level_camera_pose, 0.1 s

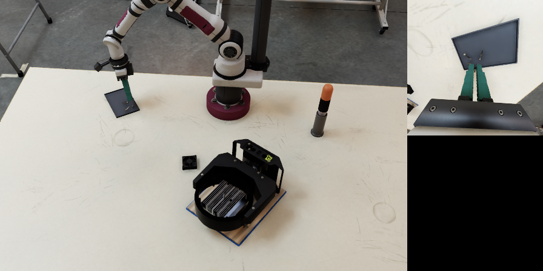R -293 1224 1343, 13 98 -14, -11 16 98, 6. Camera 1267, 0 73 68, 100 0 0
R427806586513598486489516598006

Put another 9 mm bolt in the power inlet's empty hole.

R433805577525592471466536587000
